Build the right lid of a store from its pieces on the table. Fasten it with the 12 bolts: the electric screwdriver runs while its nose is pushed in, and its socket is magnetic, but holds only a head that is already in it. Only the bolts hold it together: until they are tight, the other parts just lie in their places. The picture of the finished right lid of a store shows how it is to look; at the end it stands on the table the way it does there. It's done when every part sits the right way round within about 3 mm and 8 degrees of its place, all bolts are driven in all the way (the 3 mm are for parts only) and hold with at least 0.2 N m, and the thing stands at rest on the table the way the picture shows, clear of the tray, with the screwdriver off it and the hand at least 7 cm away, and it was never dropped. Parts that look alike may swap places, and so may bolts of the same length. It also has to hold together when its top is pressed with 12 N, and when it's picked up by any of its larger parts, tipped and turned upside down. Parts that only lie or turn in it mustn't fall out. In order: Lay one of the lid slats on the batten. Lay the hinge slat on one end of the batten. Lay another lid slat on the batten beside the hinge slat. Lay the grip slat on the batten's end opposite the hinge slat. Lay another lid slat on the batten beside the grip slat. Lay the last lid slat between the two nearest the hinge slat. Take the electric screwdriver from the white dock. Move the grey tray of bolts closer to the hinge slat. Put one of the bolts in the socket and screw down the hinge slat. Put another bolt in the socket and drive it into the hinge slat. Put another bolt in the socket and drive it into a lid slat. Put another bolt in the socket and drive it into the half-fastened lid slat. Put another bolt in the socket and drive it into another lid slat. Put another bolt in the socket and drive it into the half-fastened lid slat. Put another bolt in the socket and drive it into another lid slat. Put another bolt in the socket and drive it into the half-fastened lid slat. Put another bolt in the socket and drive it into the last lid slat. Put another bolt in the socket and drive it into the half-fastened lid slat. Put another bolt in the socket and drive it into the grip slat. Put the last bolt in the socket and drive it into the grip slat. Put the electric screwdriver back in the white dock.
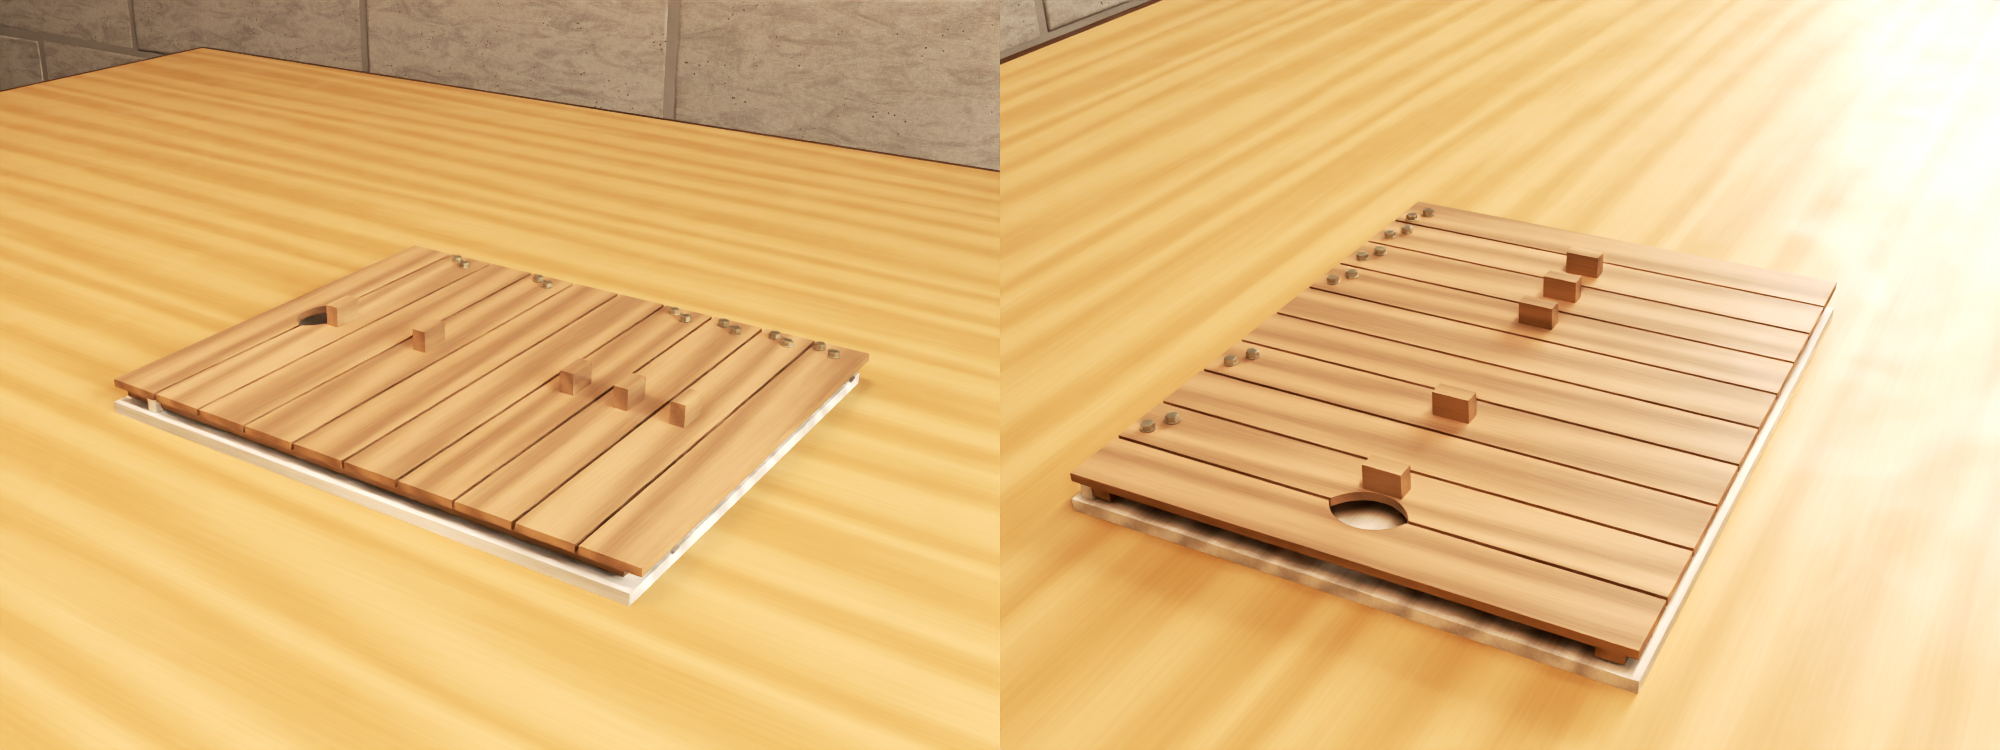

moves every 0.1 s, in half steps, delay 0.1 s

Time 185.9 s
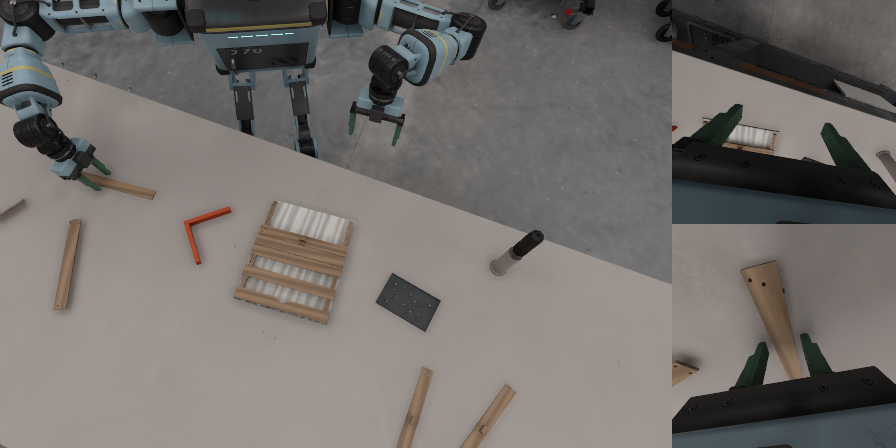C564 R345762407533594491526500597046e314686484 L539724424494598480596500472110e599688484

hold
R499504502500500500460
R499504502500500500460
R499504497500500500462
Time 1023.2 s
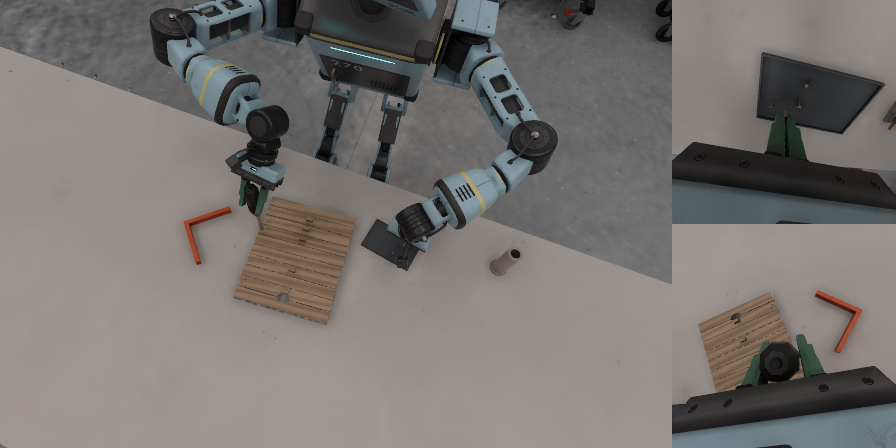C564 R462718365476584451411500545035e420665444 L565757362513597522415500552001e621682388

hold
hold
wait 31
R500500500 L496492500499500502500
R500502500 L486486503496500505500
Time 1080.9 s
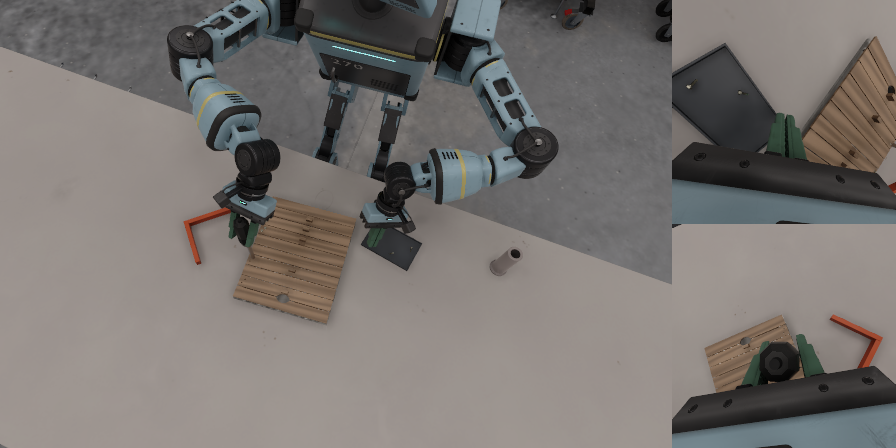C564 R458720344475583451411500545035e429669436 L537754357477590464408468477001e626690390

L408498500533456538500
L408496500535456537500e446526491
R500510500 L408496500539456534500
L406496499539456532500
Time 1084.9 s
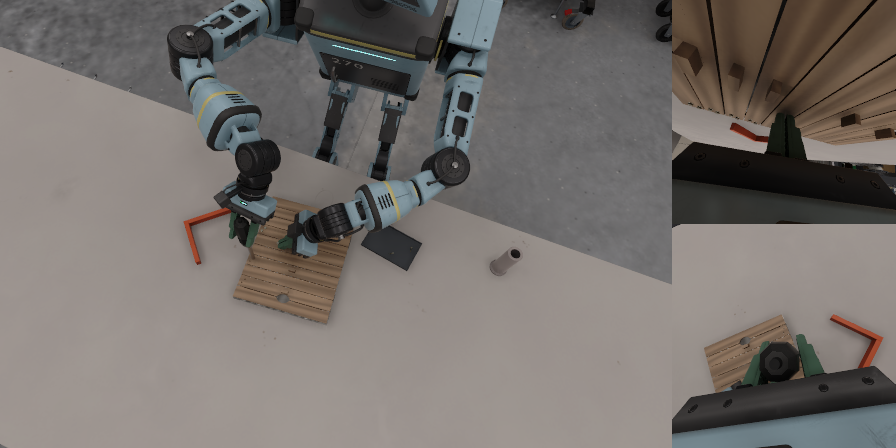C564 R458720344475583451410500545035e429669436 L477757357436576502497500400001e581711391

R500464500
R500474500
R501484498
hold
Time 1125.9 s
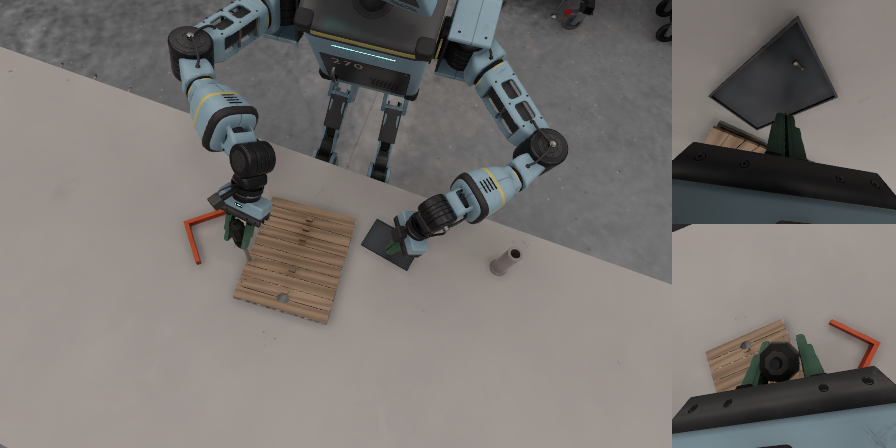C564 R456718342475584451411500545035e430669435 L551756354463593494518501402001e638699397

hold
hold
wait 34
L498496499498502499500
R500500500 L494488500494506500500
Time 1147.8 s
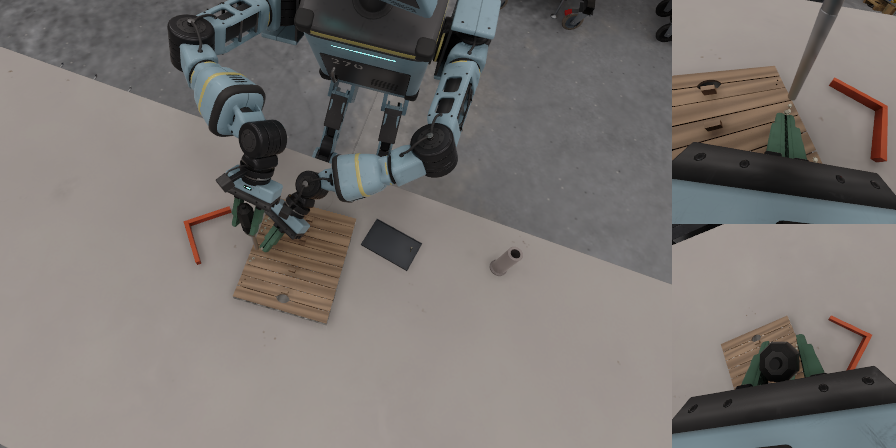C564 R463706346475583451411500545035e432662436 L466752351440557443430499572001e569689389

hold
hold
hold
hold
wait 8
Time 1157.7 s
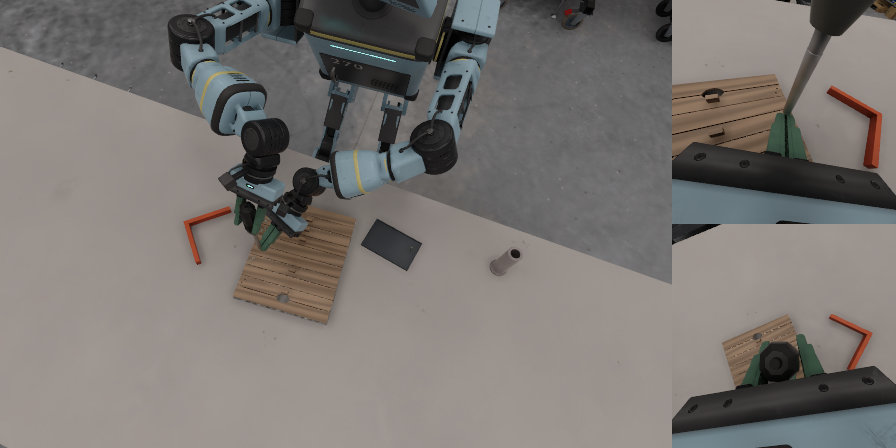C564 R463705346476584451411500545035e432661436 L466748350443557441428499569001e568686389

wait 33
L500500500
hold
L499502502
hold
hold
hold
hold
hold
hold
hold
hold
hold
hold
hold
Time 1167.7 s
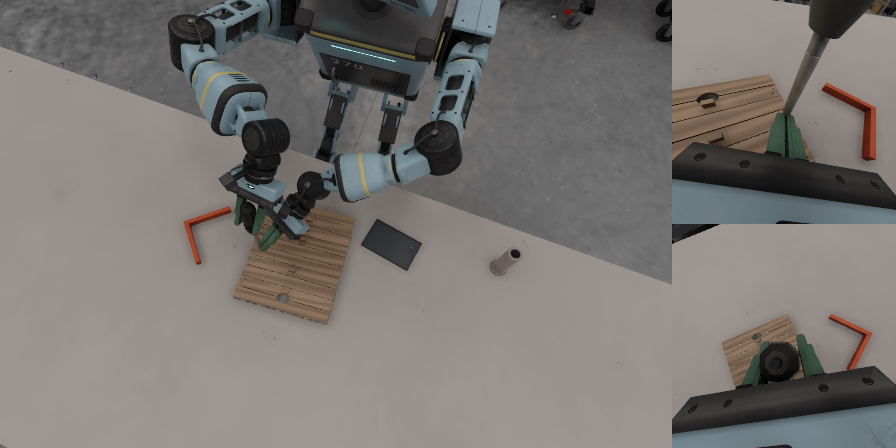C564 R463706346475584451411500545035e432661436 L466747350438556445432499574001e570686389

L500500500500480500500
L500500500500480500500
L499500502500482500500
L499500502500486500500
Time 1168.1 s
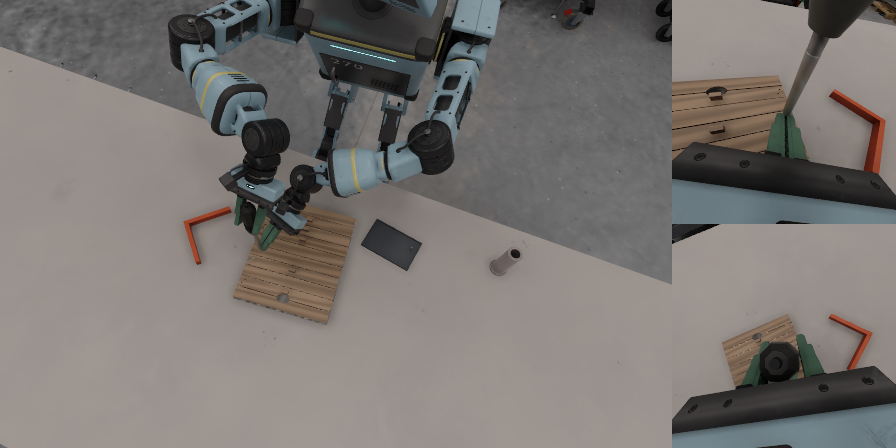C564 R463706346475584451411500545035e432661436 L466747350447556436423499563001e566687390

L500498500
hold
hold
L500500500
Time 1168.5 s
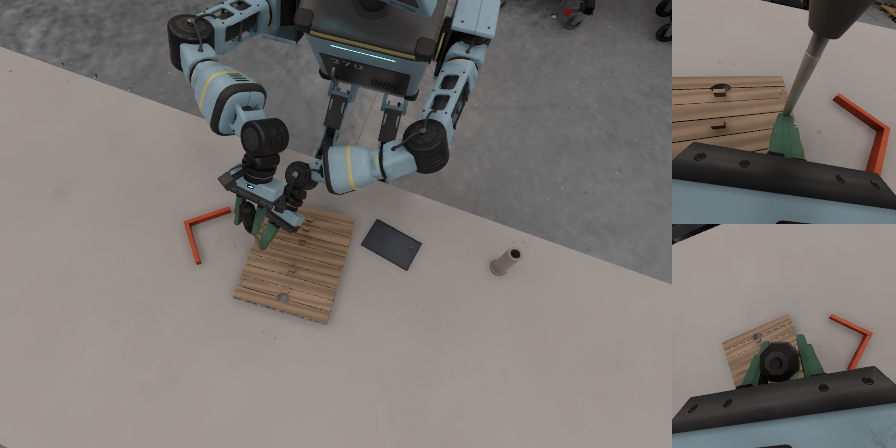C564 R463706346476584451411500545035e432662436 L465747350451556433419499559000e564688391

L500502500
L499502502
hold
hold
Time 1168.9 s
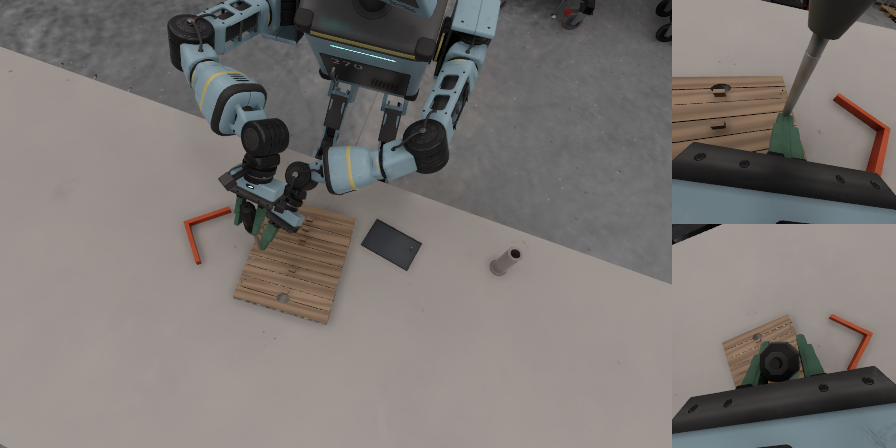C564 R463706346476583451410500545035e432662436 L465747350451556433419499559000e564688391

hold
hold
hold
hold
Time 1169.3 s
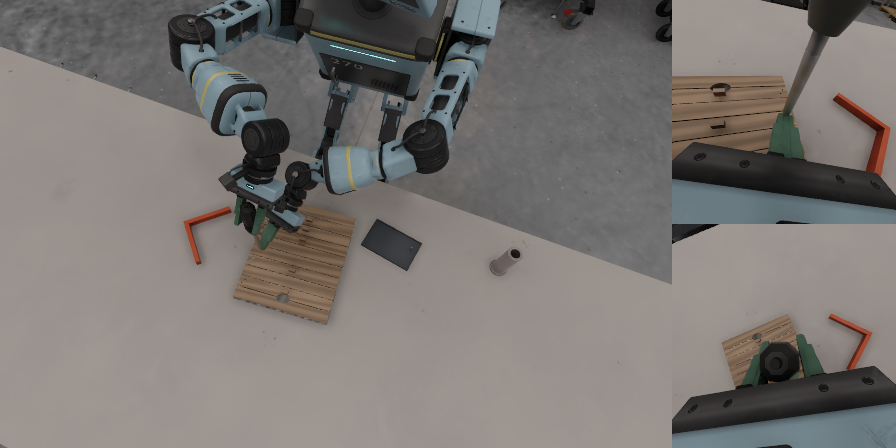C564 R463706346475584451411500545035e432662436 L465747350451556433419499559000e564688391

hold
hold
hold
hold
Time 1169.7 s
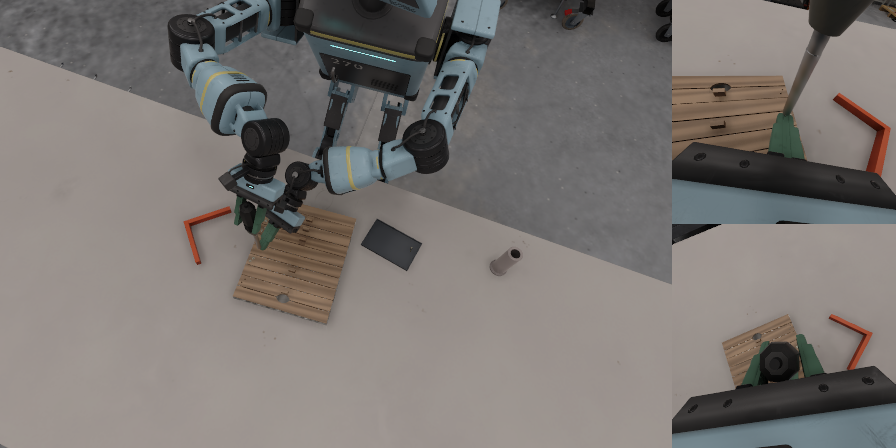C564 R463705346476584451410500545035e432661436 L466747350451556433419499559000e564688391

hold
hold
hold
hold
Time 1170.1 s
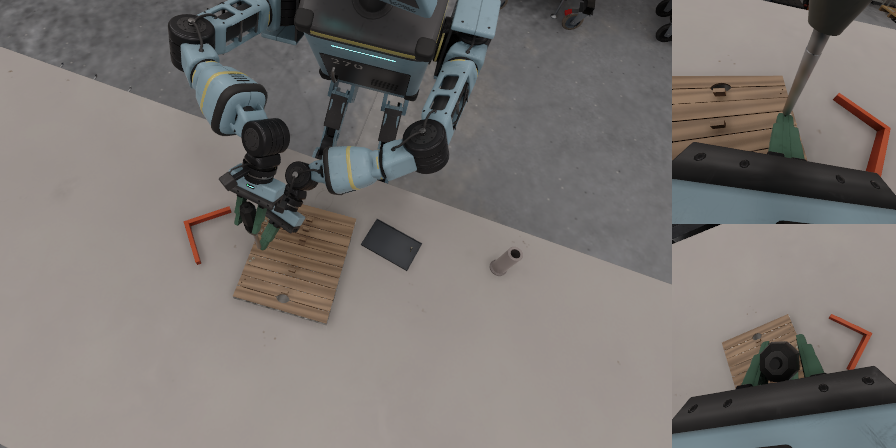C564 R463705346475584451411500545035e432661436 L466747350451556433419499559000e564688391

hold
hold
hold
hold
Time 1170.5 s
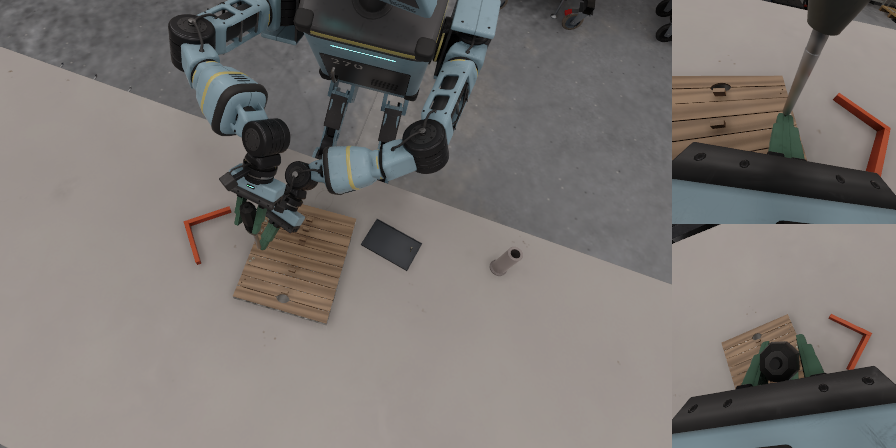C564 R463705346475583451411500545035e432661436 L466747350451556433419499558000e564688391

hold
hold
hold
hold
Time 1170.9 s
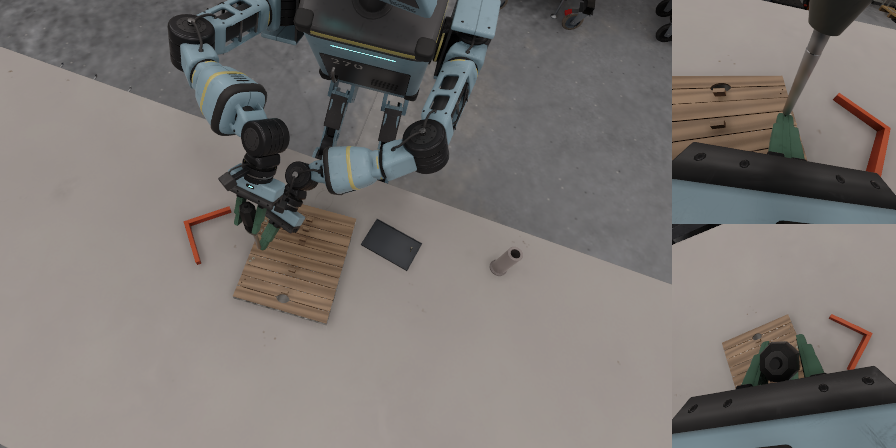C564 R463705346475584451411500545035e432661436 L465747350451556433419499559000e564688391

hold
hold
hold
hold
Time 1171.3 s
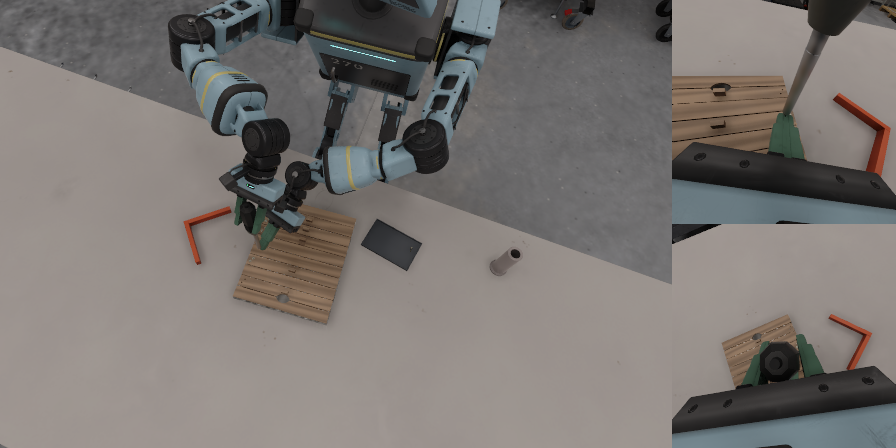C564 R463705346475583451411500545035e432661436 L465747350451556433419499558000e564688391

hold
hold
hold
hold
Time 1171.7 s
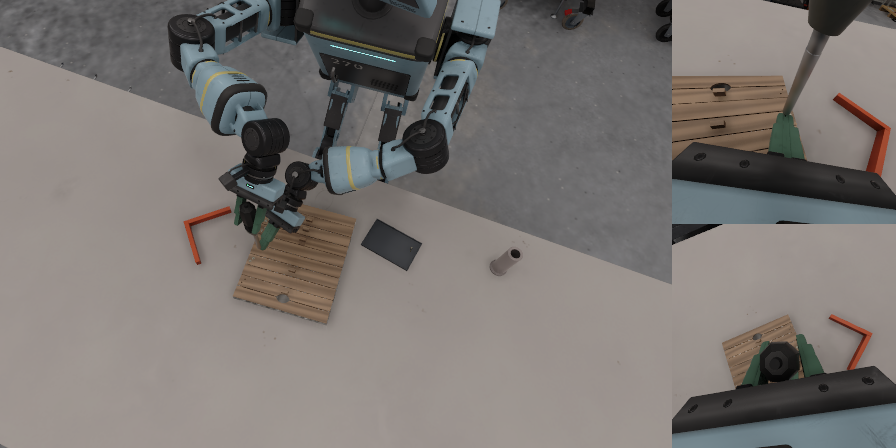C564 R463705346475584451411500545035e432661436 L465747350451556433419499559000e564688391

hold
hold
hold
hold
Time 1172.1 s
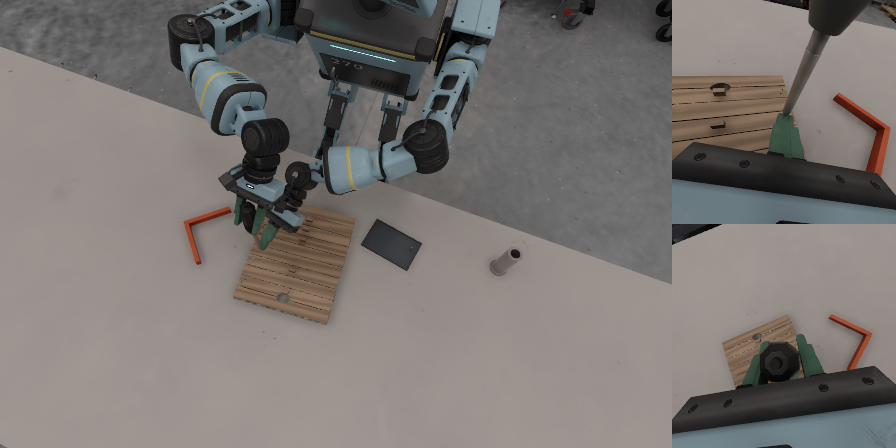C564 R463705346475584451411500545035e432661436 L465747350451556433419499559000e564688391

hold
hold
hold
hold
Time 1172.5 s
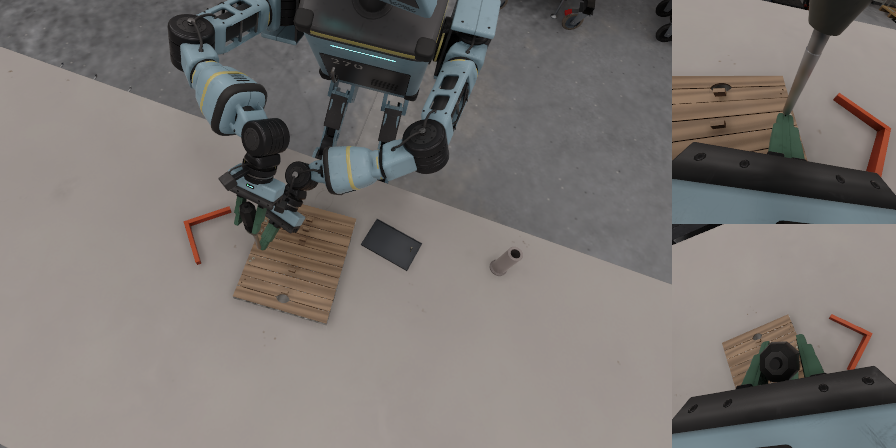C564 R463705346475583451411500545035e432661436 L465747350451556433419499559000e564688391

hold
hold
hold
hold
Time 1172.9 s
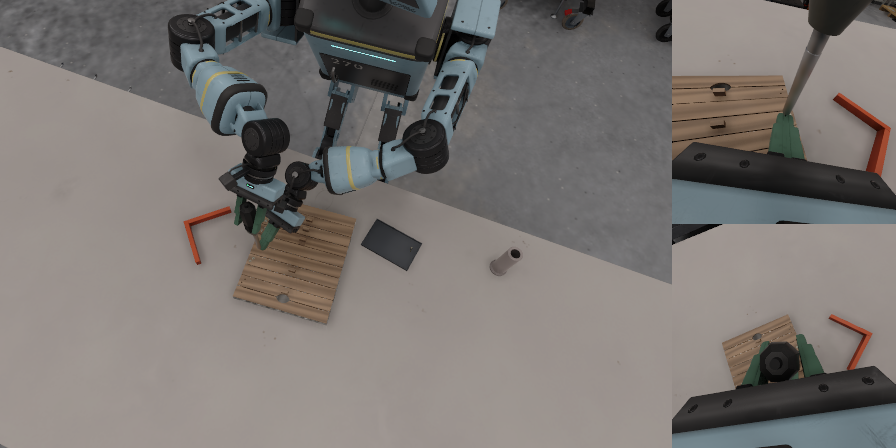C564 R463705346475583451411500545035e432661436 L466747350451556433419499559000e564688391

hold
hold
hold
hold
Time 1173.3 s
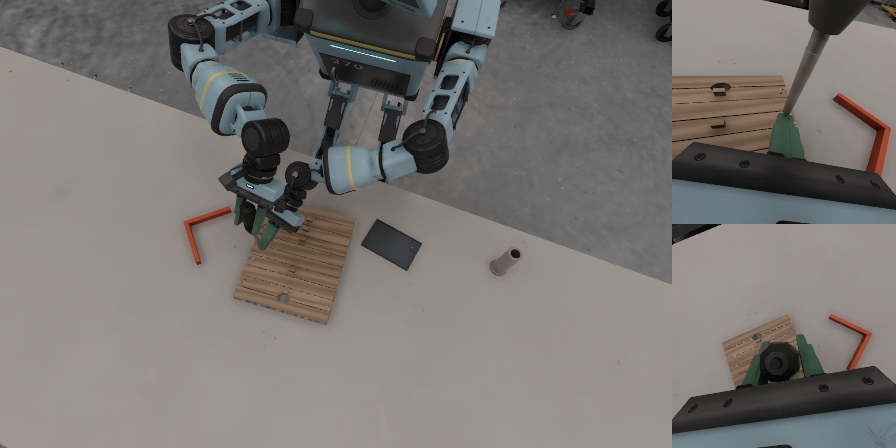C564 R463705346475584451411500545035e432661436 L466747350451556433419499559000e564688391

hold
hold
hold
hold
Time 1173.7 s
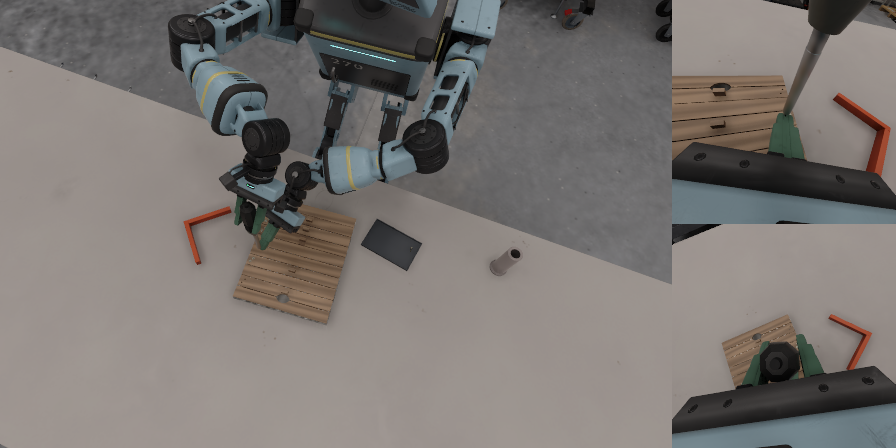C564 R463705346475583451411500545035e432661436 L466747350451556433419499558000e564688391

hold
hold
hold
hold
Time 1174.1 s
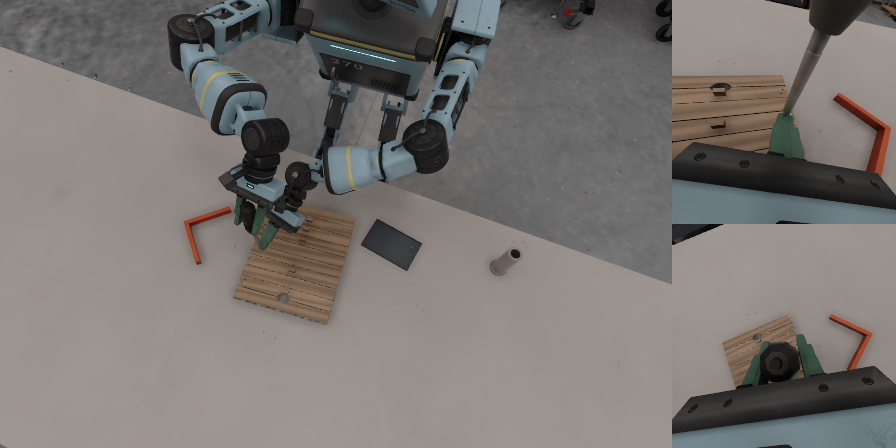C564 R463705346475583451411500545034e432661436 L465748350451556433419499559000e564688391

hold
hold
hold
hold
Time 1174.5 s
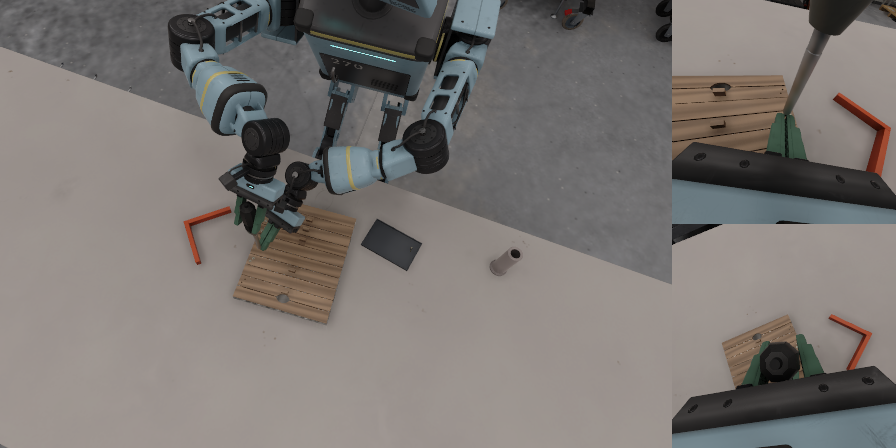C564 R463705346475583451411500545034e432661436 L465748350451556433419499559001e564688391

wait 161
L500500500500500500514
L500500500500500500511
hold
hold
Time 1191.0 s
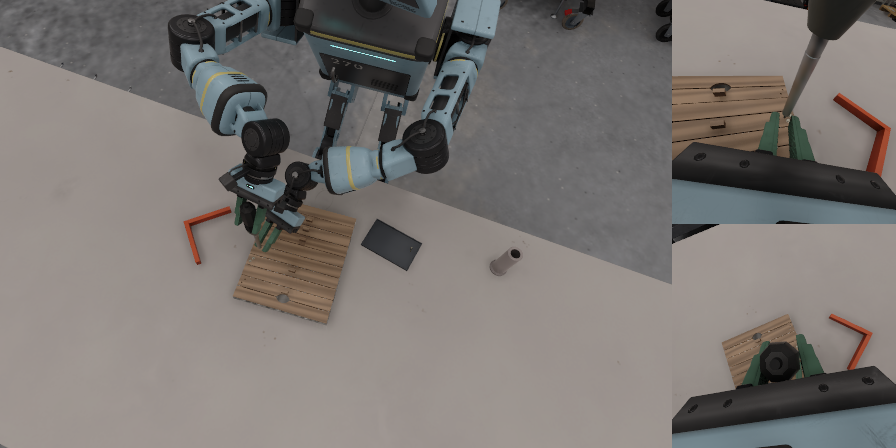C564 R463706346476584451411500545034e432662436 L465747350451556433419499559012e564688391

L501502503
L507502509
L517502517502498501500
L533504527506494507500
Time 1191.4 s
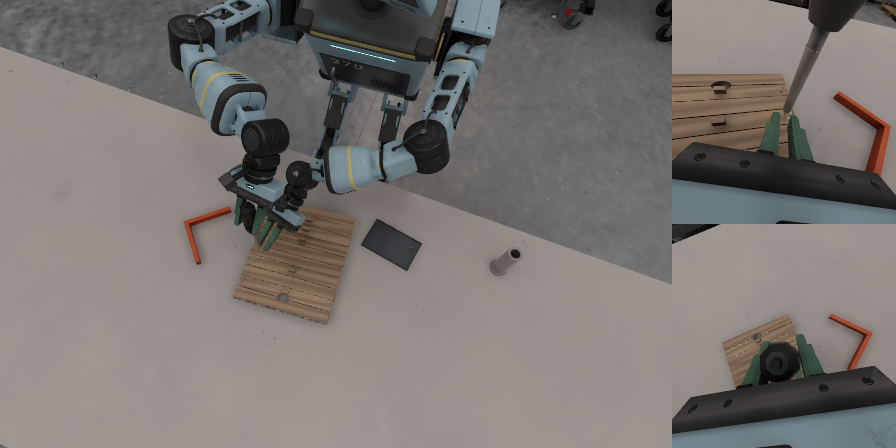C564 R463706346476584451411500545034e432662436 L466748352451556433419499558012e565688391

L548504531515486512500
L559506518526472522500
R500498500 L563504504534462530500
R496502492 L565504498539458534500e562520487
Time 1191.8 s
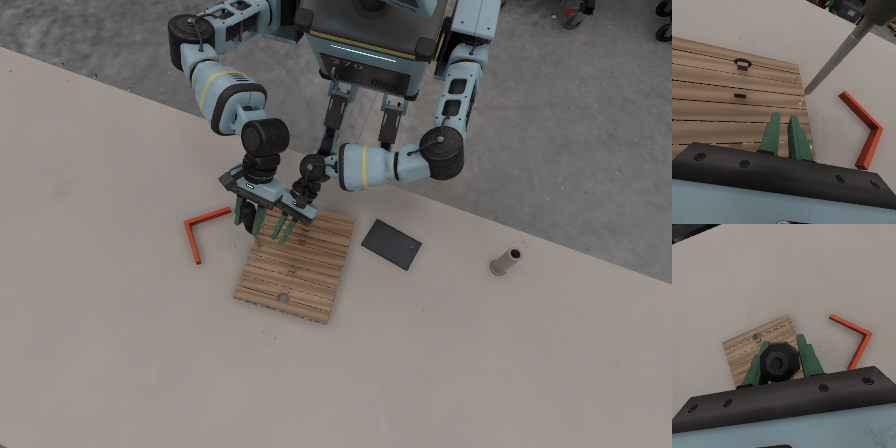C564 R463706346476584451411500545034e432661436 L477749356454559434412481544012e574690388

R490506481 L565504497539458534500
R479514464 L565504497537456533500
R468520450 L565504497536454530503
R464520442 L563502496536454530500
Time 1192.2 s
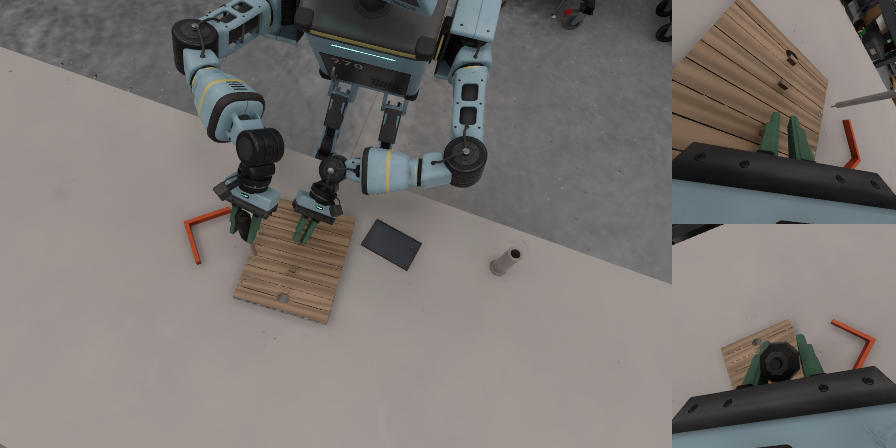C564 R460708340476584451411500545034e434663434 L491749356459566437413451505012e588695386

R465520444 L563502498536454530496
R477520459 L565502498533452532500
R488520476 L565504498532452529500
R495518492 L565504497532450529500e552518509
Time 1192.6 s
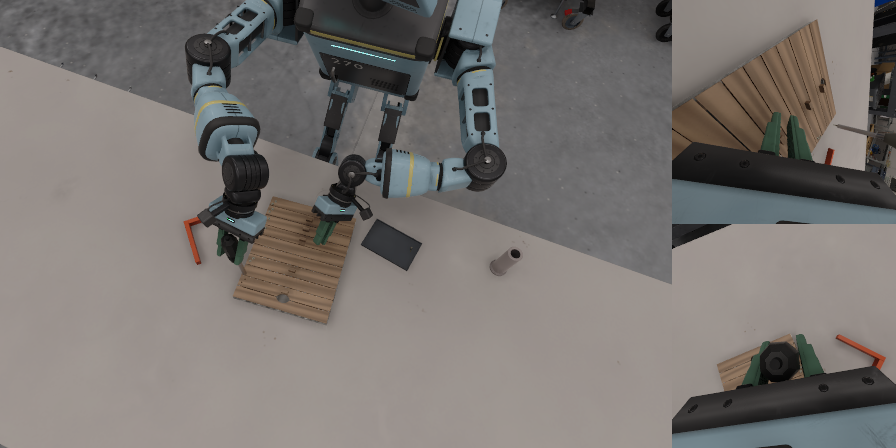C564 R454713330476584451411500545034e440668429 L505750356464573442433436463011e600701387

R496516499 L563502496530448528500
R500510500 L563502498528448528500
R502506501 L563502498529448526503
L565502497529448526500
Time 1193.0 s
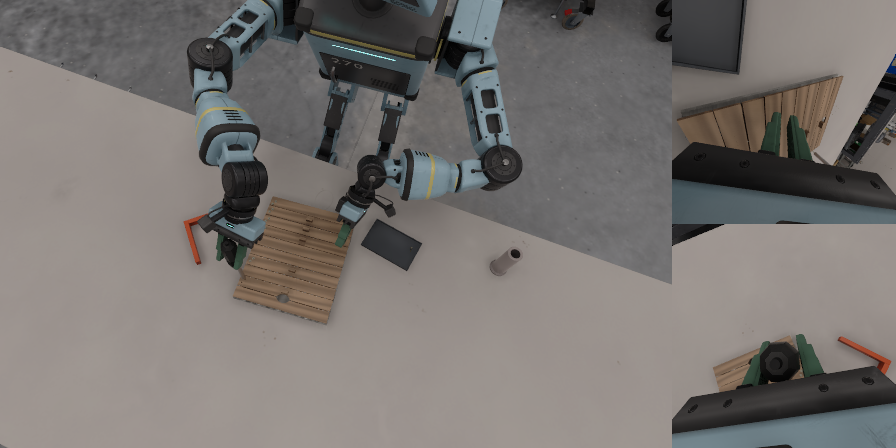C564 R453717329476584451411500545034e441671429 L519751356470578445468438429011e612706389

L565502498529446526500
L563504498527444525496
L563504498525444524500e543508516
L565504498524444522500
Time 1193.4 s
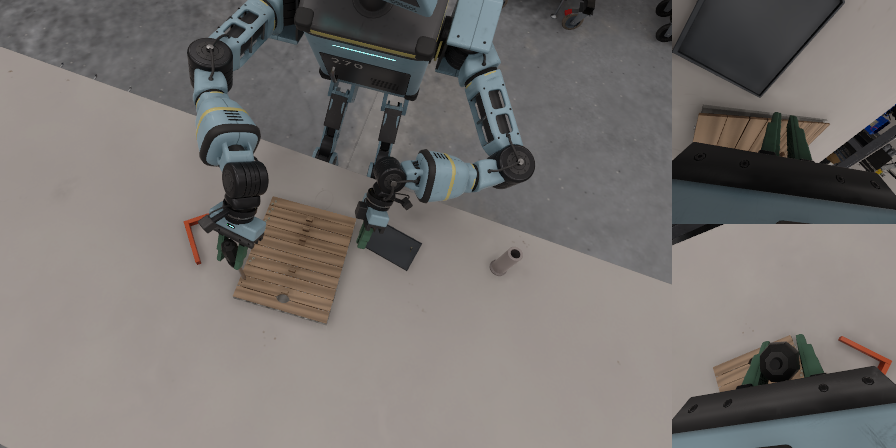C564 R453717329476584451411500545034e441671429 L533751355475583451512452413010e622709393

L565502497522442521500
L565502498522442521500
L565502498522442521500
L565500498520440520500
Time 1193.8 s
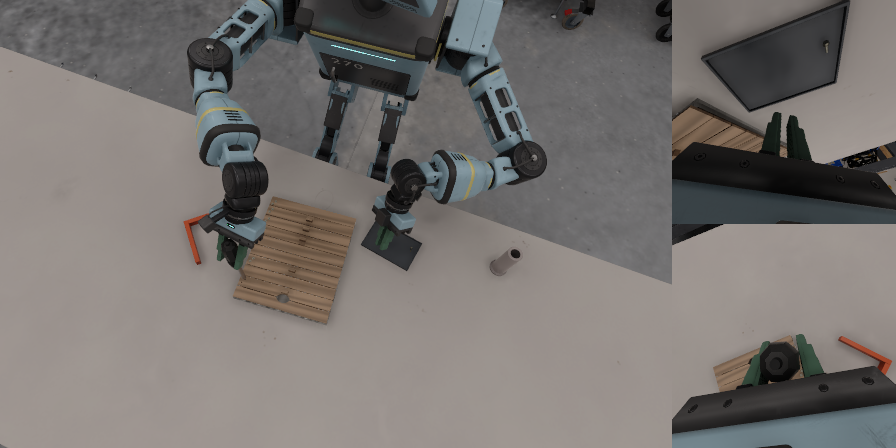C564 R453717329476584451411500545034e441671429 L547752355481588456555472422010e631711397

L565502498518440520500e537498520
L565502498519440518500
L563504498517442517500
L551514500514452514500
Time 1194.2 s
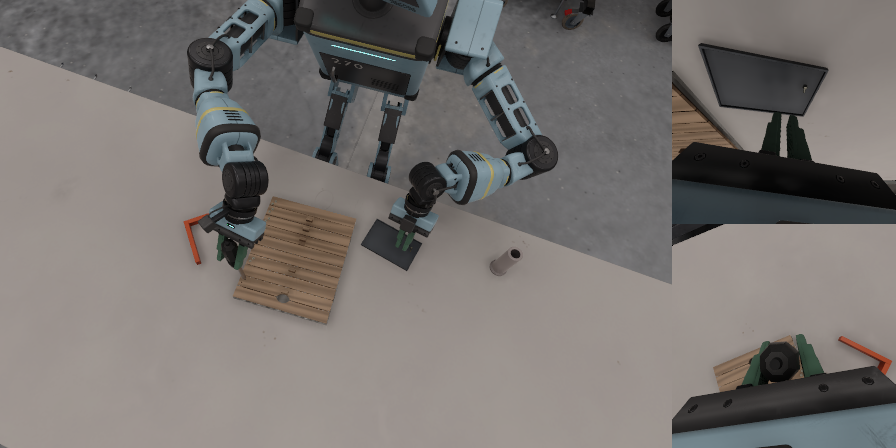C564 R453717329476584451410500545034e441671429 L561752355487591461587492452010e639711402

L537522499511464511500
L520526499505482504500
L506524500
L499514502500500500500
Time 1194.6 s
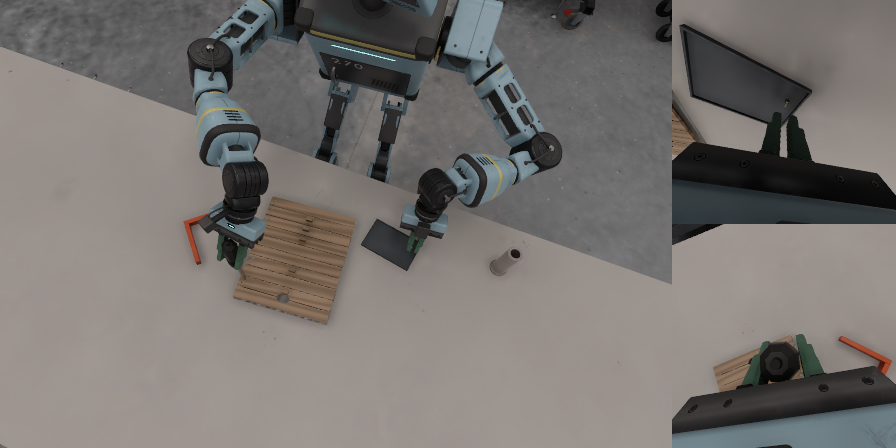C564 R453717329476584451411500545034e441671429 L568757355490593464596500472010e643713406

hold
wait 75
L500502500
R500500500 L498508499
L498512499
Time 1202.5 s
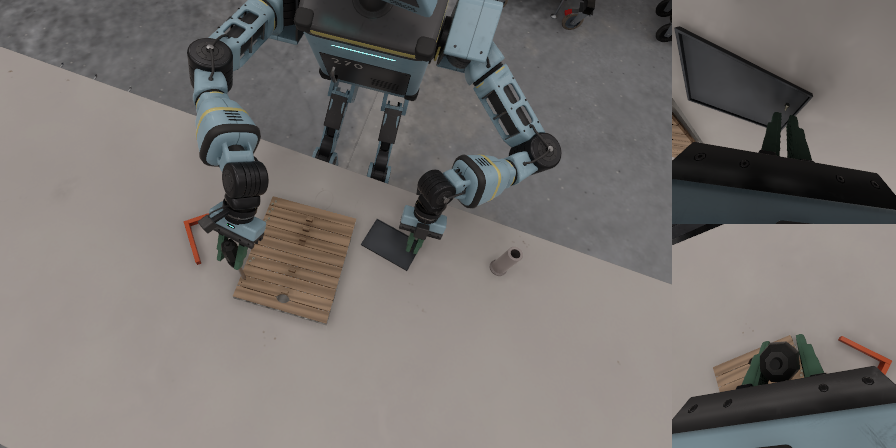C564 R453717329476584451411500545034e441671429 L567758355490593464596500472010e643713406

R500500500 L498514499
R500500500 L499514502
L499512502
hold
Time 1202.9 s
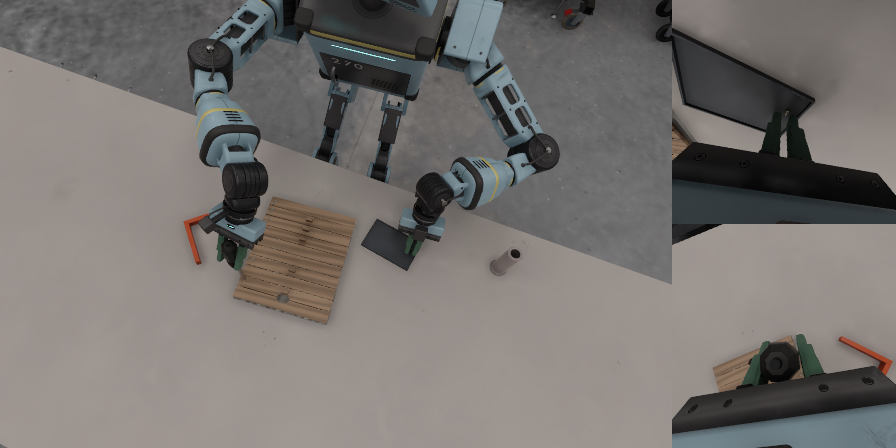C564 R453717329476584451411500545034e441671428 L567761355490593464596500472010e643715406

L500502500
R500500500
hold
hold
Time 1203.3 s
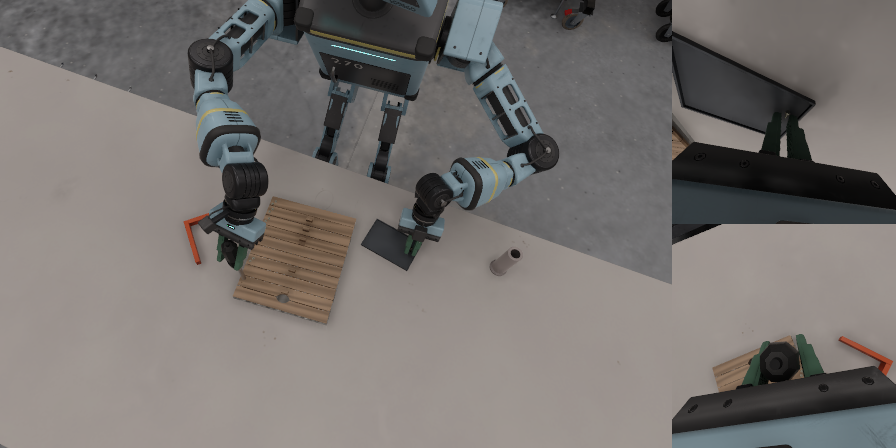C564 R453717329476584451411500545034e441671428 L567761355490593464596500472010e643715406

hold
hold
R502500501
hold
hold
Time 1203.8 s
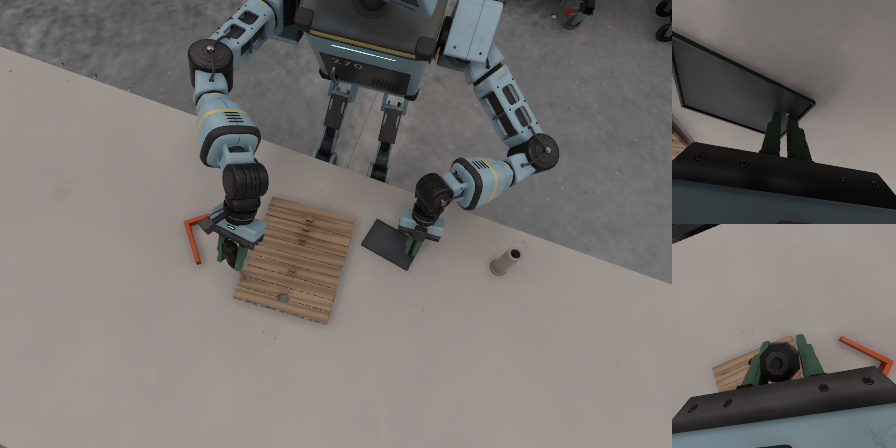C564 R453718329476584451411500545034e441671428 L567761355490593464596500472010e643715406

R500498500 L500502500500500500490
hold
hold
hold
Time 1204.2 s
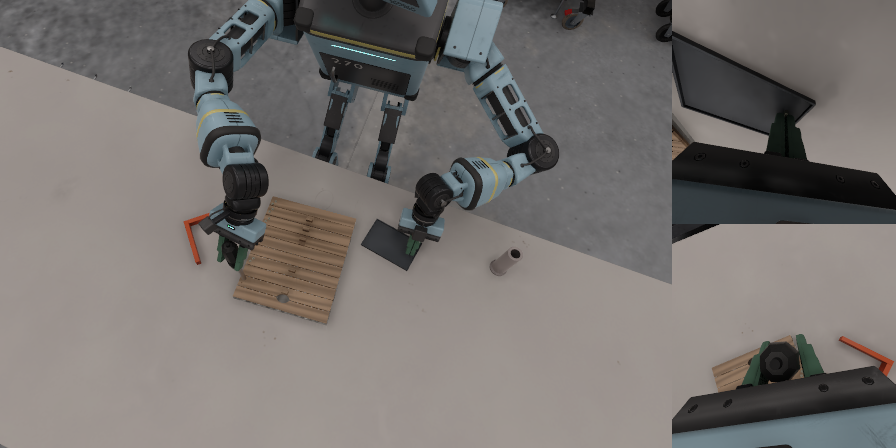C564 R453718329476584451411500545034e441671428 L567761355490593464596500472002e643715406

hold
L500494500
L500484500
L500476500
L502474501
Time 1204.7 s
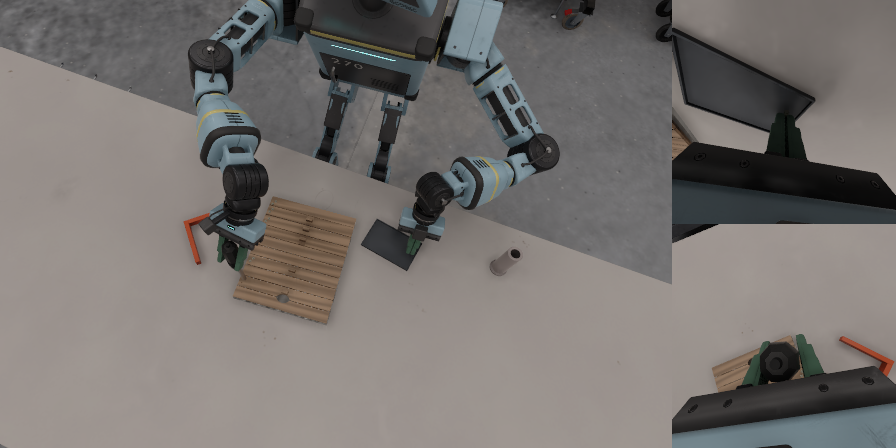C564 R453718329476584451411500545034e441671428 L567759355490593464596500472001e643715406

L502480501
hold
hold
hold
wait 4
